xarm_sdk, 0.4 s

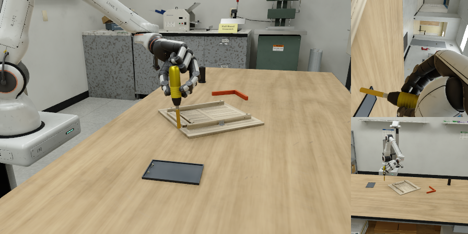R 604 91 937, 12 -82 -56, 99 8 10, 27, tips 22 43 176, 33 91 178, 9 90 179, -14 61 79, -32 60 72. Base. Camera 858 -742 1167, -28 90 -34, 96 29 -1
arm.set_servo_cartesian([604.0, 90.8, 937.3, 169.9, 55.5, 86.4])
arm.set_gripper_position(166)
arm.move_thumb(21.9, 42.9, 176.1)
arm.move_index(33.5, 91.4, 177.7)
arm.move_middle(8.8, 90.2, 178.5)
arm.move_ring(-14.5, 60.8, 79.4)
arm.move_little(-31.6, 59.9, 71.8)
base.move(0.0, 0.0, 0.0)

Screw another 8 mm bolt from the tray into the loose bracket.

arm.set_servo_cartesian([592.7, 6.2, 928.1, 174.3, 54.8, 87.8])
arm.set_gripper_position(71)
arm.move_thumb(21.8, 53.4, 173.6)
arm.move_index(32.2, 86.0, 176.8)
arm.move_middle(9.4, 86.9, 177.1)
arm.move_ring(-14.9, 61.0, 79.4)
arm.move_little(-31.1, 59.9, 71.7)
base.move(-0.1, 0.0, 0.0)
